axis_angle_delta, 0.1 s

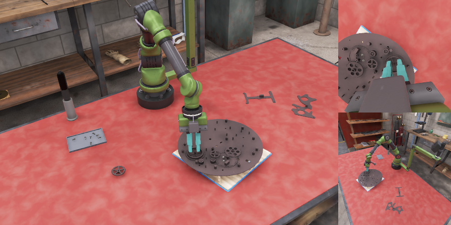R 450 -83 80, 20 -10 -97, -46 -89 0, 16. Camera 1238 -579 917, -72 37 -59, 50 87 -6

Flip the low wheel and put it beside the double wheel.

position: -1.0 -2.3 1.3; rotation: 0.33 0.75 0.58 8.7; gripper: 5.6
